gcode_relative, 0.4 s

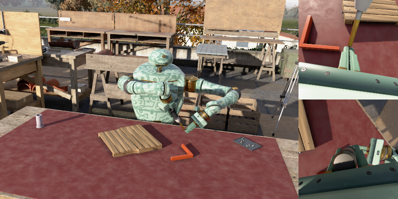R 571 62 212, -42 36 -84, -47 70 54, 32. L 558 158 93, 12 -72 -68, -99 -17 0, 2. Base. Camera 2092 -129 826, -94 3 -33, 2 100 3

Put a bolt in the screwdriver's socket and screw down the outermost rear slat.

T1 G91 G1 X0.2 Y-1.0 Z0.2 A0.2 B-4.0 C6.4 S0.0
T2 G91 G1 X0.0 Y0.0 Z0.0 A0.0 B0.0 C0.0 S0.0
